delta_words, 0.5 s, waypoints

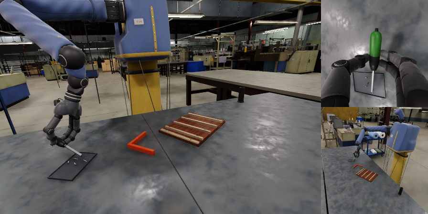R -445 309 566, -38 89 -25, 32 38 87, 23, tips 0 -23 176, 15 22 178, -15 22 178. Base. Camera 374, -2 31 95, 100 6 0

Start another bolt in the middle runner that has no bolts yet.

R right 3 down 7 near 1 tipaway 0 close 15t500524490i500481493m500479491 B500500500
